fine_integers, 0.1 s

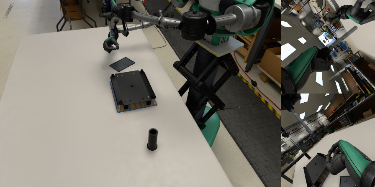R 467 -288 147, -8 97 -22, 98 12 16, 0, tips 18 40 105, 19 53 107, 7 45 63, -10 43 56, -22 42 51. L 538 -317 387, 78 -62 -7, 62 77 13, 0, tips 35 -64 103, 20 -38 67, 5 -37 67, -9 -33 63, -22 -32 60. Base. Camera 865 750 819, -36 -64 -68, -88 48 1
46722,-28775,14722,-11978,-15395,-11461,0,1776,4018,10533,1903,5292,10721,659,4505,6264,-994,4318,5610,-2183,4181,5099,53827,-31728,38682,6439,15296,-4095,0,3492,-6400,10255,1984,-3811,6695,527,-3693,6693,-949,-3313,6268,-2206,-3157,5988,0,0,0

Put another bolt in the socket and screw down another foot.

47138,-28549,16219,-11641,-13770,-12369,0,1869,4400,10311,2009,4885,10511,659,4468,6292,-1005,4343,5600,-2145,4180,5093,53779,-31736,38711,6455,15338,-4089,0,3463,-6503,10167,2184,-4511,5895,544,-4590,5816,-1092,-4319,5275,-2286,-4158,4681,-2,-4,-1
